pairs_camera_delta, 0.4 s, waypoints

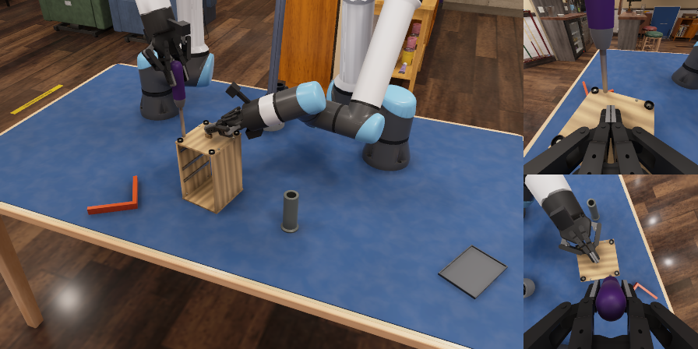R -207 -245 1129, 26 90 36, -67 44 -61, 31. L -125 -122 1211, -89 22 39, 21 -58 79, 0. Camera 845, 0 -81 -59

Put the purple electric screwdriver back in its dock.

R: position x=+0 y=+1 z=+1 rotation rx=+0.1 ry=+0.0 rz=+0.0 grip=-9 | L: position x=+0 y=+5 z=+3 rotation rx=+0.1 ry=+0.4 rz=-0.9
